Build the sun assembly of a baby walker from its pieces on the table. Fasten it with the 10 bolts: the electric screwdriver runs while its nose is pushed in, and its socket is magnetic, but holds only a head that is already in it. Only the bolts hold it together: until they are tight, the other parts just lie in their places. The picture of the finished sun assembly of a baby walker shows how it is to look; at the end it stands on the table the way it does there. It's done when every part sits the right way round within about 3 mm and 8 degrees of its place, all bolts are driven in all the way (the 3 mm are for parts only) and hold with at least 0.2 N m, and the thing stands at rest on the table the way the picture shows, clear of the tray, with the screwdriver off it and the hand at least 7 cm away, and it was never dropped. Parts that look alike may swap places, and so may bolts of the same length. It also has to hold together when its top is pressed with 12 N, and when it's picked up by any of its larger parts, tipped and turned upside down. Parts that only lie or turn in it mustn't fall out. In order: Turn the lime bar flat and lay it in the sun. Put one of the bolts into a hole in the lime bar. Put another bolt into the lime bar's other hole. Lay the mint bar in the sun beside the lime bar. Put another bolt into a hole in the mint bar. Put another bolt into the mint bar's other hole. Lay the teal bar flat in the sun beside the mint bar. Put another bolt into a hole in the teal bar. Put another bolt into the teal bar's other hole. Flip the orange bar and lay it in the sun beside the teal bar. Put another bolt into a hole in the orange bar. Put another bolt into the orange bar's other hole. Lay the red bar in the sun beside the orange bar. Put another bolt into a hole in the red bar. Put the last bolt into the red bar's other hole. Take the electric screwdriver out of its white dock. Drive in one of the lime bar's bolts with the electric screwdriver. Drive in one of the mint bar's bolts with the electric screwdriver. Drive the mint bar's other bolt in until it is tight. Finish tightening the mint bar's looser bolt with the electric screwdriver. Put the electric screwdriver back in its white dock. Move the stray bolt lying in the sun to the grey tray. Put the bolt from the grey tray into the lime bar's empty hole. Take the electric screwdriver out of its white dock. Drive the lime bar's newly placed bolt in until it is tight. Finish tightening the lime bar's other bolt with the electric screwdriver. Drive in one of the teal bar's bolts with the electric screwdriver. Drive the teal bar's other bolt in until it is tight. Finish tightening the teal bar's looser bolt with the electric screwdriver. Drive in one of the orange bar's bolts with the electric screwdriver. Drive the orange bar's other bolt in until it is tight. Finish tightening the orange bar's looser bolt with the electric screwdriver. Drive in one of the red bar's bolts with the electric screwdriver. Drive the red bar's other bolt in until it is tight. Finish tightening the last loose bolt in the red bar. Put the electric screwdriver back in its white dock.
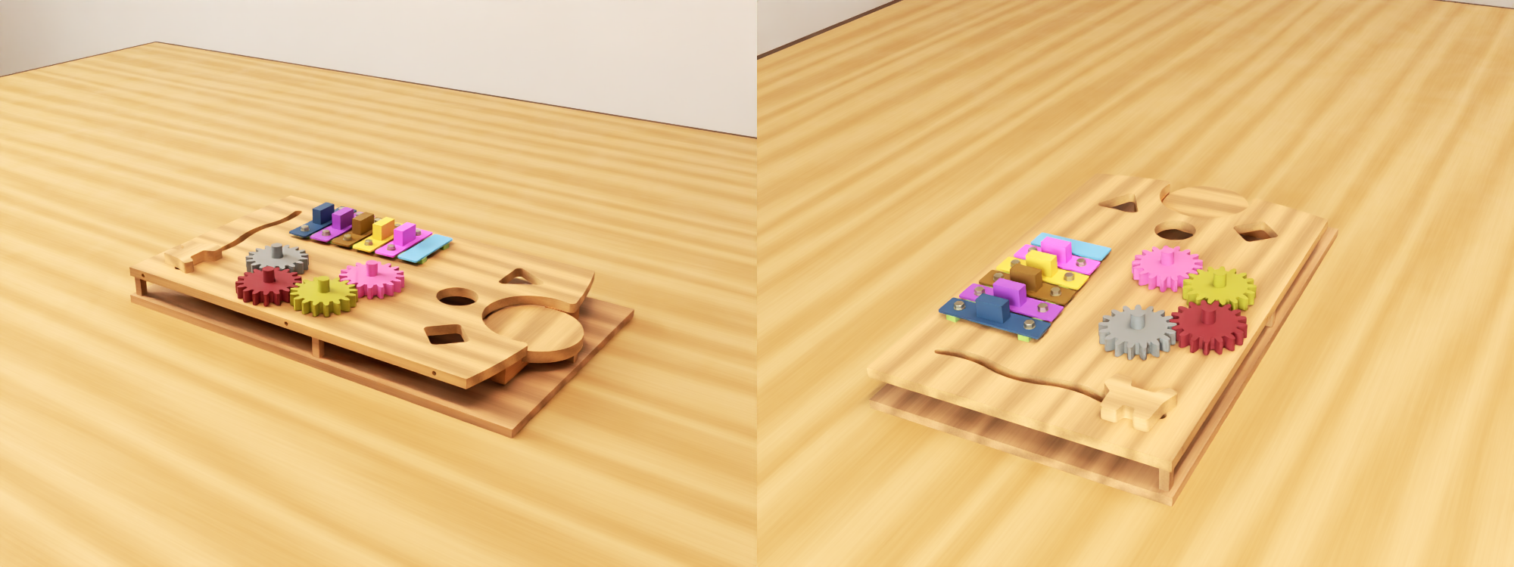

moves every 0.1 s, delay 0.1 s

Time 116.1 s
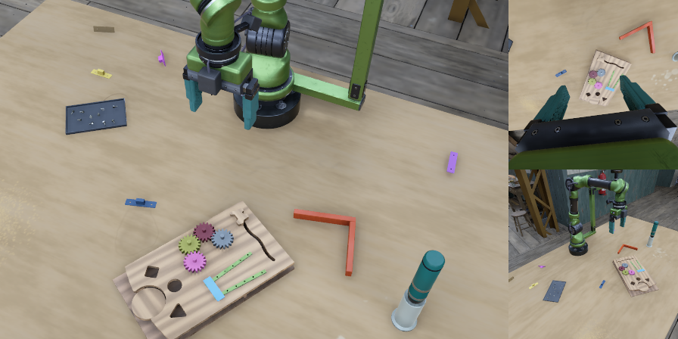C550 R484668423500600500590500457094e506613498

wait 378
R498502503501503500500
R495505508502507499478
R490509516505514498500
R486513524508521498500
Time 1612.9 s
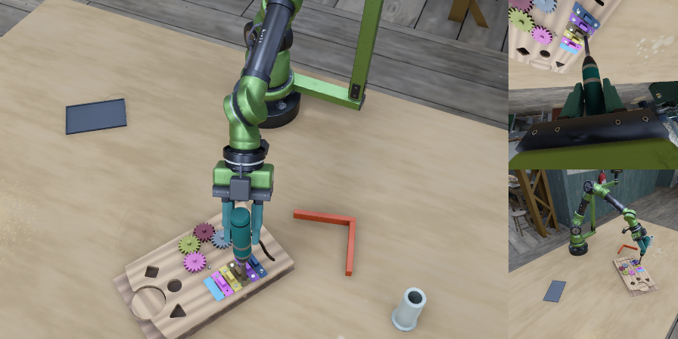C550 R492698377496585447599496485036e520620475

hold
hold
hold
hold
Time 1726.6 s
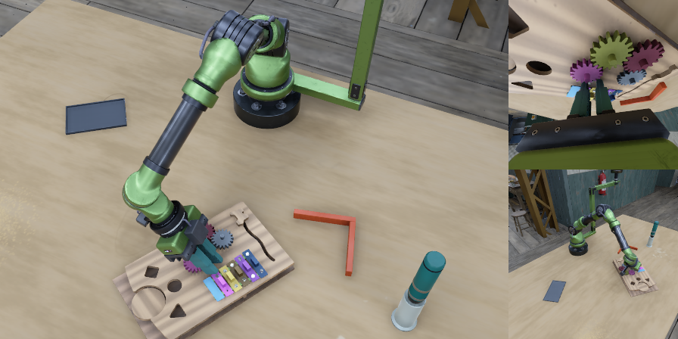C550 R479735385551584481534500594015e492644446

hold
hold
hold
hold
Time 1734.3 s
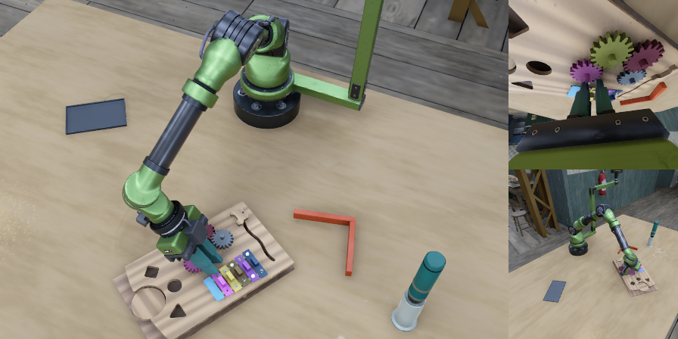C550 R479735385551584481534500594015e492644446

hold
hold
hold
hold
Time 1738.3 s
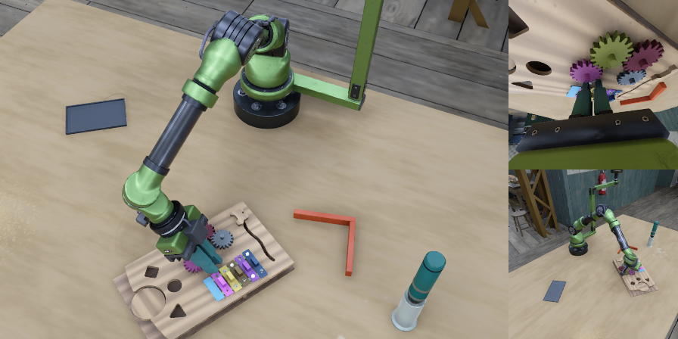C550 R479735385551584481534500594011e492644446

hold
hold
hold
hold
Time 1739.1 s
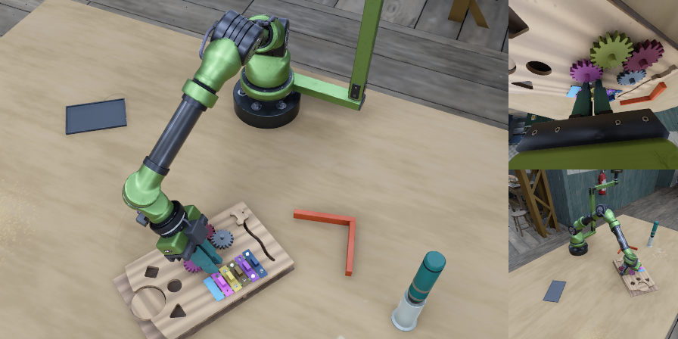C550 R479735385551584481534500594011e492644446

hold
hold
hold
hold
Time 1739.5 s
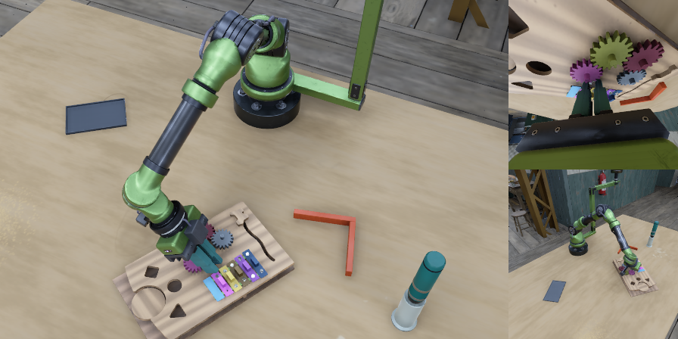C550 R479735385551584481534500594011e492644446

hold
hold
hold
hold
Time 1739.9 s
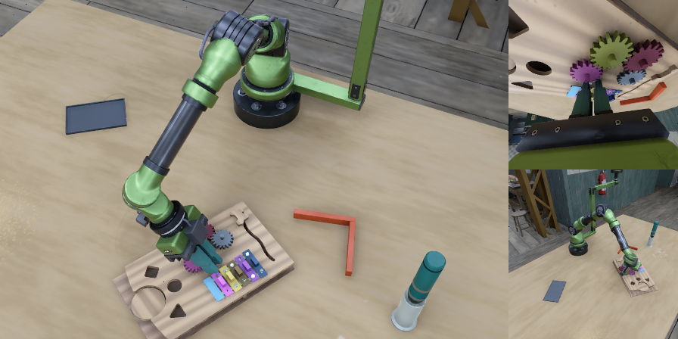C550 R479735385551584481534500594011e492644446

hold
hold
hold
hold
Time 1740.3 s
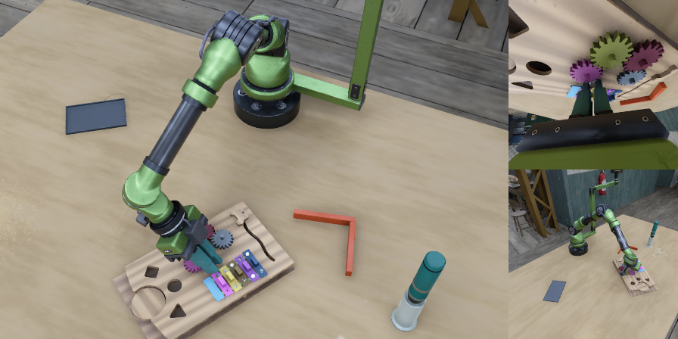C550 R479735385551584481534500594011e492644446

hold
hold
hold
hold
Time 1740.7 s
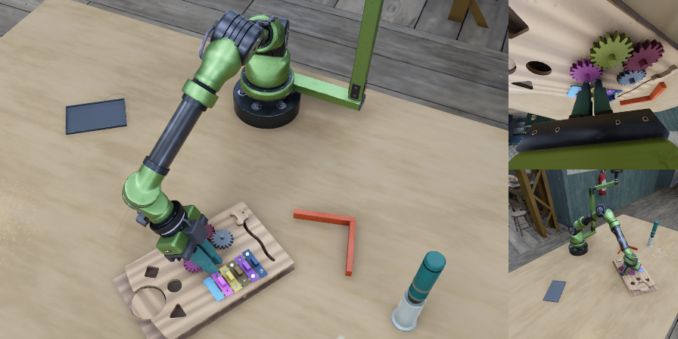C550 R479735385551584481534500594011e492644446

hold
hold
hold
hold
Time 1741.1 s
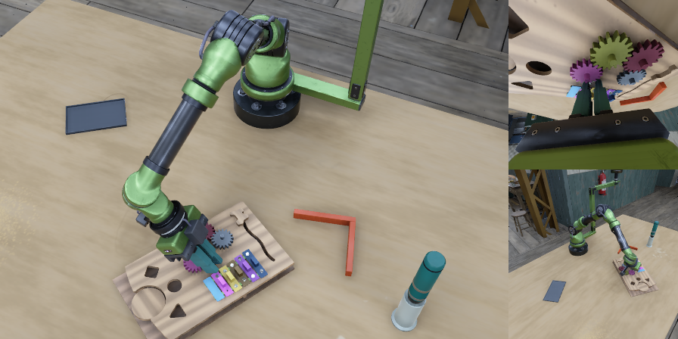C550 R479735385551584481534500594011e492644446

hold
hold
hold
hold
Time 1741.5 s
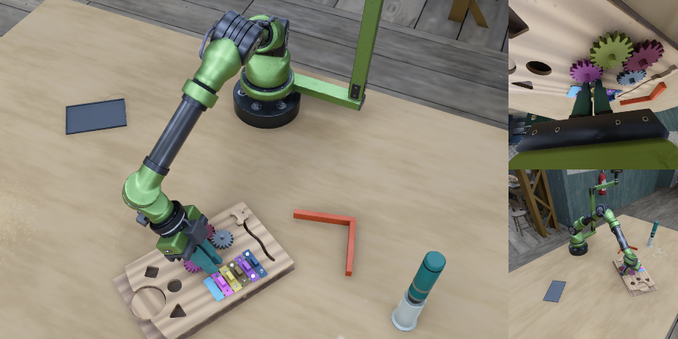C550 R479735385551584481534500594011e492644446

hold
hold
hold
hold
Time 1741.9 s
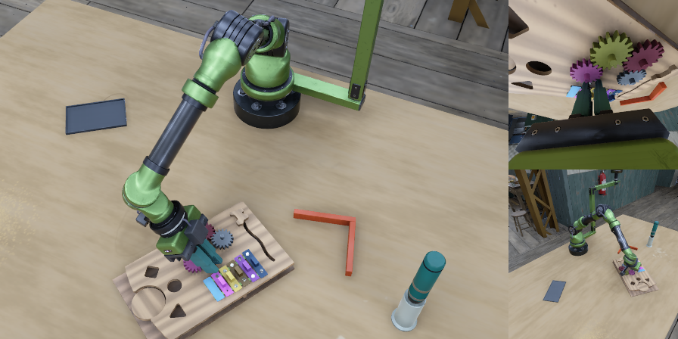C550 R479735385551584481534500594011e492644446

hold
hold
hold
hold
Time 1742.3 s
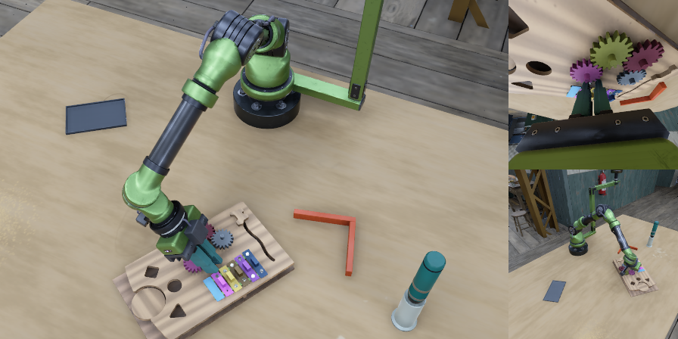C550 R479735385551584481534500594011e492644446

hold
hold
hold
hold
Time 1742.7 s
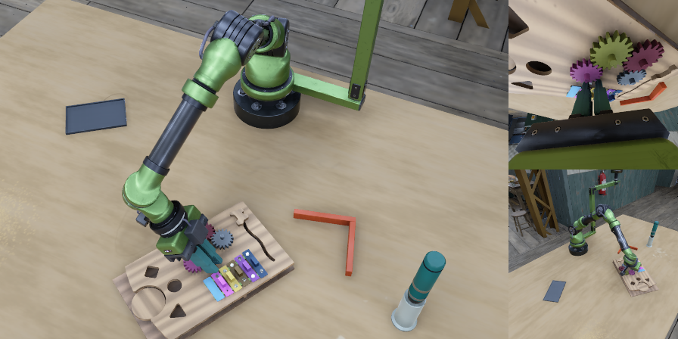C550 R479735385551584481534500594011e492644446

hold
hold
hold
hold
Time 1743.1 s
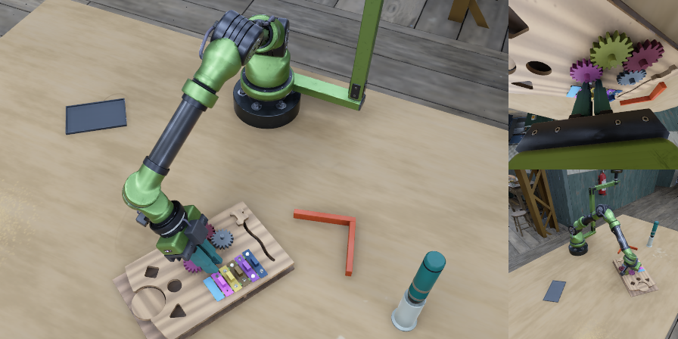C550 R479735385551584481534500594011e492644446

hold
hold
hold
hold
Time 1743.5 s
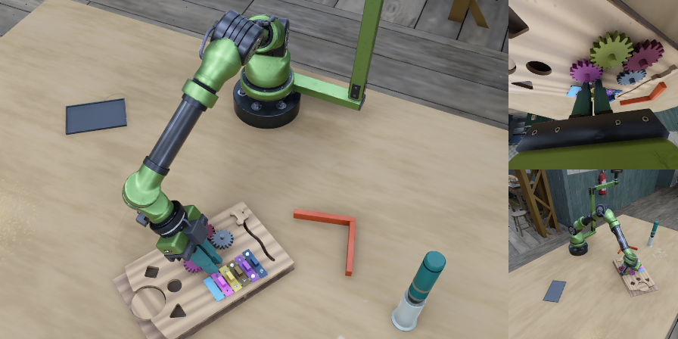C550 R479735385551584481534500594011e492644446

hold
hold
hold
hold
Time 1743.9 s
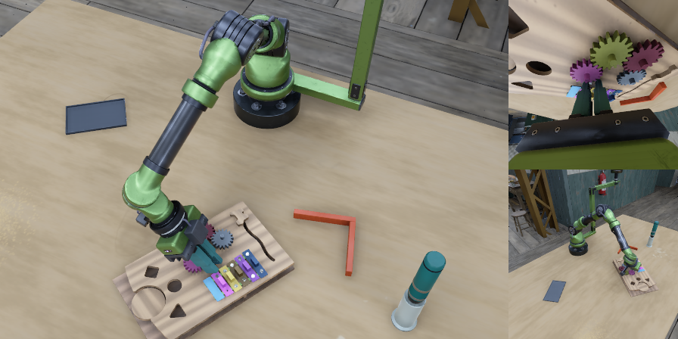C550 R479735385551584481534500594011e492644446

hold
hold
hold
hold
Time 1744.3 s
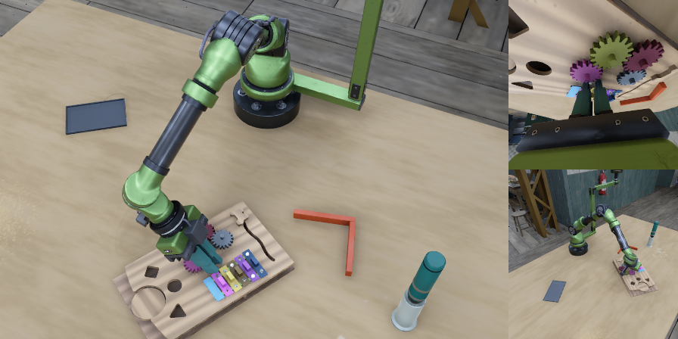C550 R479735385551584481534500594011e492644446

hold
hold
hold
hold
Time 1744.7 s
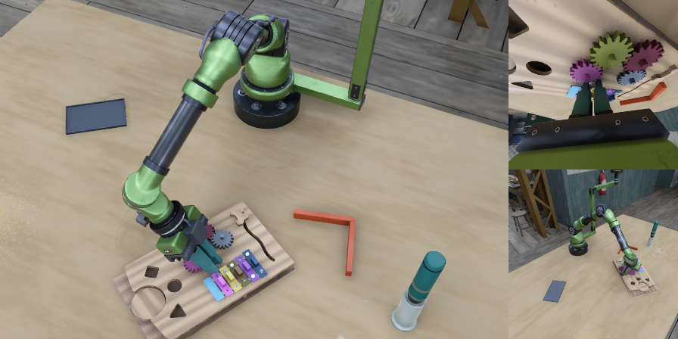C550 R479735385551584481534500594011e492644446

hold
hold
hold
hold
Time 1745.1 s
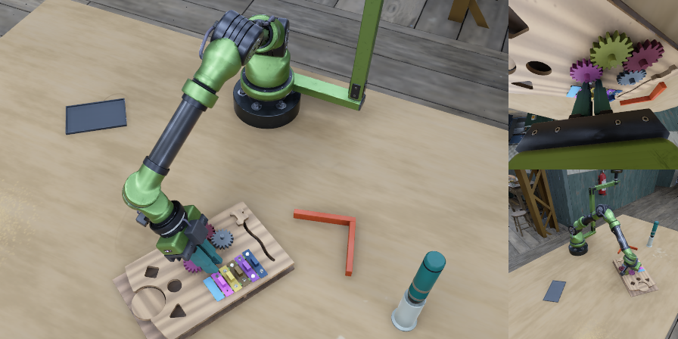C550 R479735385551584481534500594011e492644446

hold
R500500499
R500495499
R499488500
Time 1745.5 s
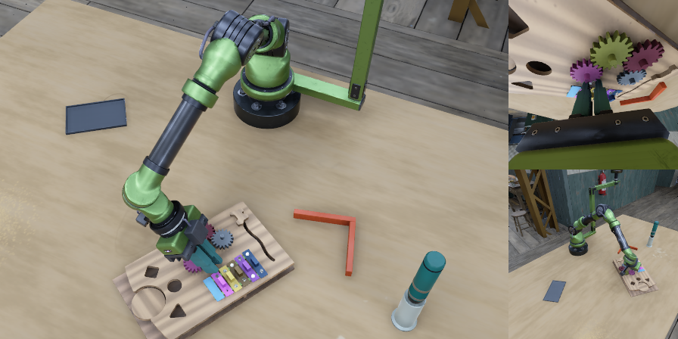C550 R479735385551584481534500594011e491644446

R494485507500499500500
R487485517502498499500
R478489529503498497500
R472495538504497496500
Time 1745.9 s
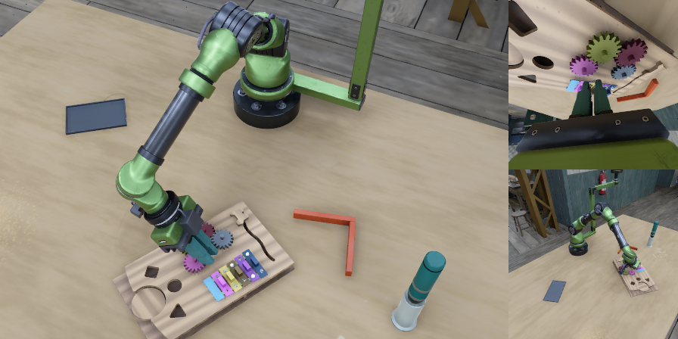C550 R476729389552584483533499594011e491641448

R470499543504497496500
R471500544504497496500
R471499544503498496500
R470499544503498496500
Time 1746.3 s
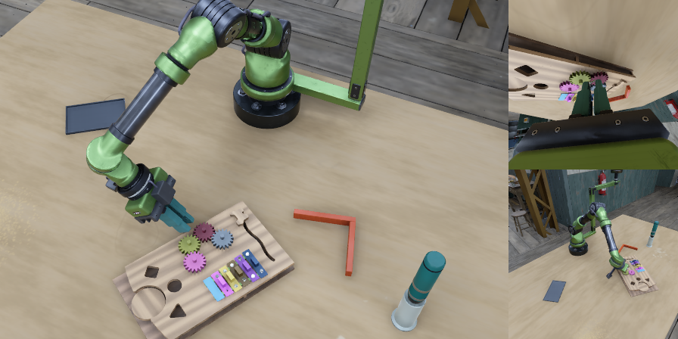C550 R463728407557581489529492595011e482640453

R469500545502499496500
R469500545502500497500
R469500545501501498500
R469502544500501498500
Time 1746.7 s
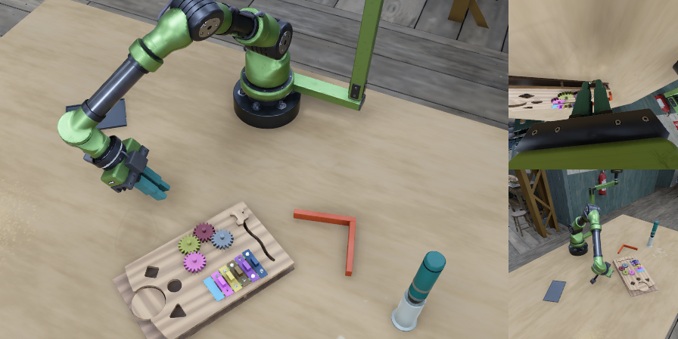C550 R450728427562578492527488595011e473640458

R469502543500502498500
R469500543499502499500
R469499544498503500500
R469499544498503501500
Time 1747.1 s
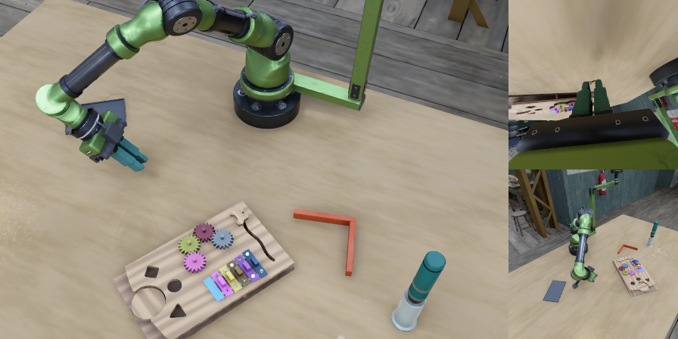C550 R438728445564576490529487595011e463642465

R470500543498503502500
R471502543498504503500
R470504542498505503500
R470507541498506504500
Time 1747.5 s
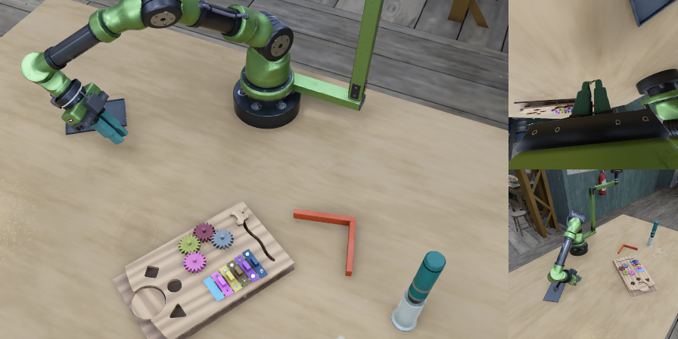C550 R423728467561577484535492593011e455644473

R471512540498507505500
R472517540499507506500
R475517537499507506500
R479515532499506506500
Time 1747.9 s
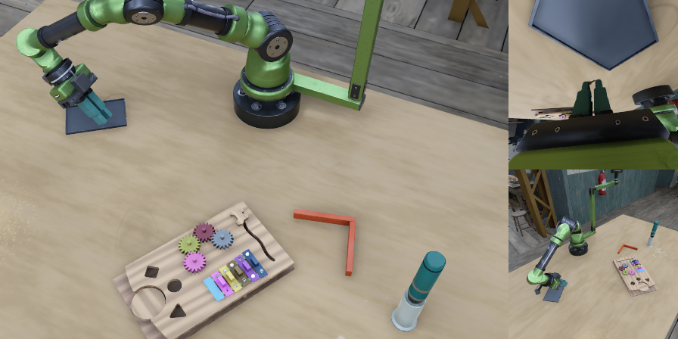C550 R410733485554581476545497589011e446650483

R485513524500505504500
R492512515501503503500
R496510507
R499507502
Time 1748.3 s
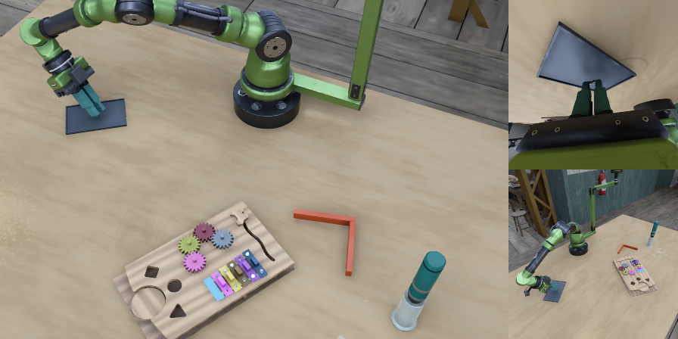C550 R403739497547584472551501586011e441655488

hold
R500501500
hold
hold
hold
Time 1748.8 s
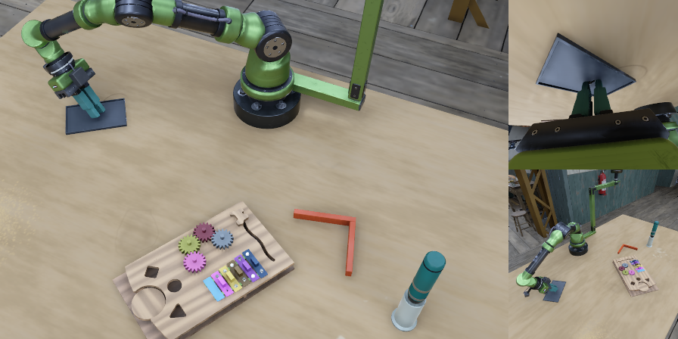C550 R403741497546584472551501586011e440656488

hold
hold
hold
hold
R500500500500500500514
R500500500500500500505
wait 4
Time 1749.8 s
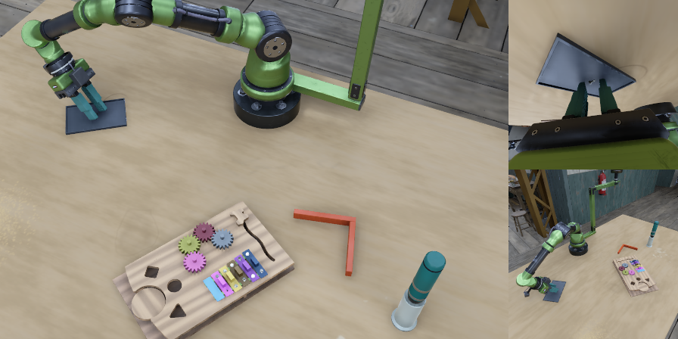C550 R403741497546584472551501586025e440656488

hold
hold
hold
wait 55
R501495500
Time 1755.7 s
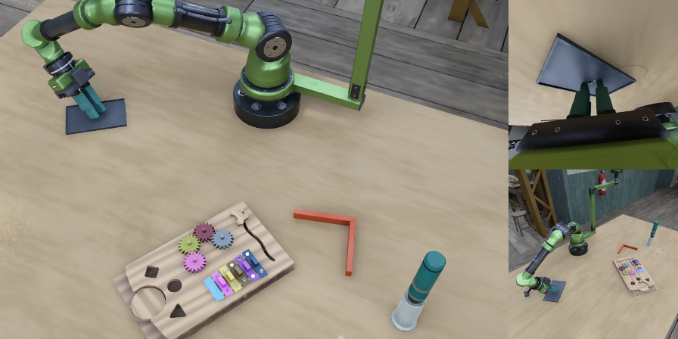C550 R403741497546584472551501586016e440656488

R501487500500501500497
R498477499502506500507
R495471498505512499500
R494472496509520499500
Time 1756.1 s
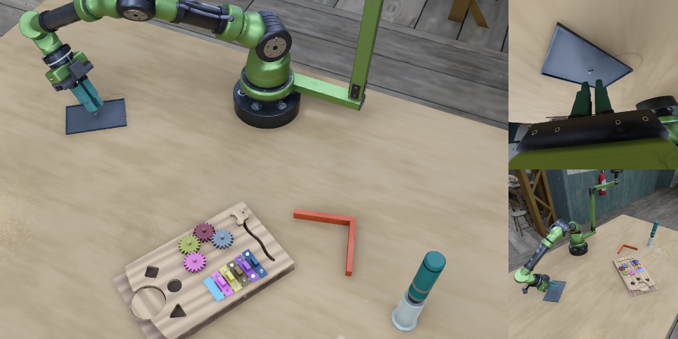C550 R403734497544585471557499582013e442653489

R494478495514526498500
R494488495517528497500
R494497495518528497500
R494502495519528498500
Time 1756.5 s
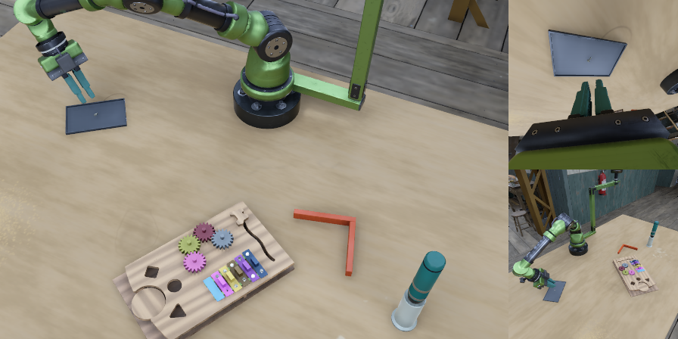C550 R400726495537589473580483557013e447647486

R494504496519528499500
R495503496518529499500
R495500495517529500500
R494498496518528502500
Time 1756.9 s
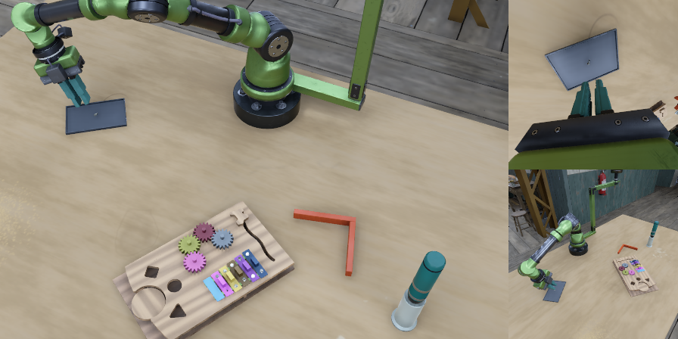C550 R397727493530594486595471504013e450647479

R494497497520527503500
R495499498521526505500
R494502497520525506500
R495508497516523506500
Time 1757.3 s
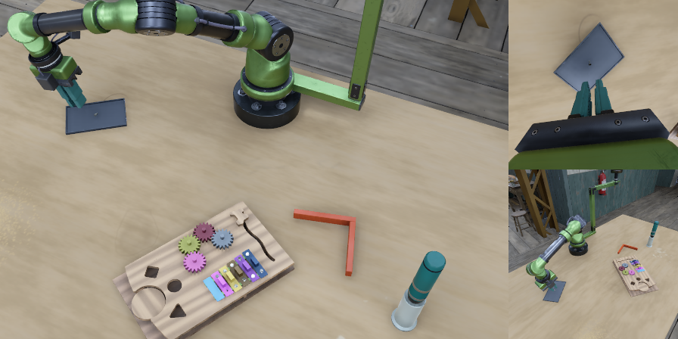C550 R395727492523597502591479463013e454648470

R496514497513520505500
R498515498509516503500
R499512499506511503500
R499508500504507502500
